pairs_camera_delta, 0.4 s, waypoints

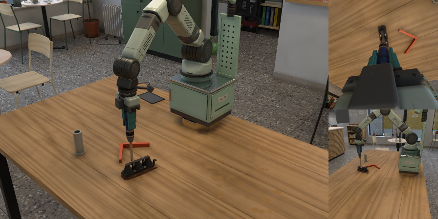R -132 55 1351, 0 90 44, -56 -36 74, 31. Camera 883, -1 -89 -45

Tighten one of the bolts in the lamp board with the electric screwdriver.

position x=+1 y=+6 z=+2 rotation rx=-0.1 ry=-0.1 rz=+0.0 grip=-31
